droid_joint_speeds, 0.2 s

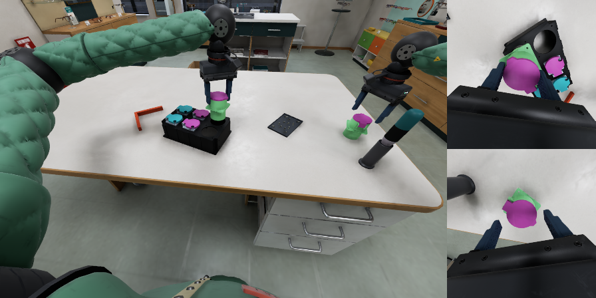R joints 112 68 -109 106 -82 89 -81, 726 -466 111, -1 0 -100, 89 46 0, 84. L joints 95 39 -81 114 100 -101 -75, 671 89 166, -3 3 -100, -48 88 4, 63. Torso joints 458. Base. Camera 142 8 459, 69 8 -72, 12 -99 0

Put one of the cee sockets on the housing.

[-0.01, 0.00, -0.01, 0.01, -0.01, -0.02, 0.00, 0.24, 0.19, -0.16, -0.38, -0.14, 0.11, -0.11, 0.01, 0.52, 0.015, 0.000, 0.000, 0.00]
